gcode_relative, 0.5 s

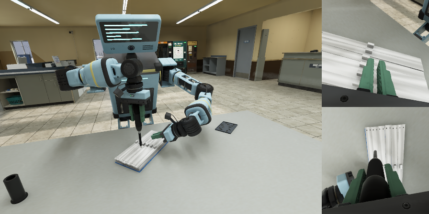R 553 -33 218, -1 1 -100, -59 -81 -1, 34. L 480 47 78, -58 -69 -43, -77 64 0, 8. Base. Camera 1173 -84 474, -92 23 -32, 25 97 -4

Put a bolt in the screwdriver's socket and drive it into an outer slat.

T1 G91 G1 X46.2 Y-18.5 Z-33.6 A0.2 B-0.3 C-0.1 S0.2
T2 G91 G1 X-7.5 Y25.8 Z-17.3 A13.0 B-10.6 C-1.6 S0.0
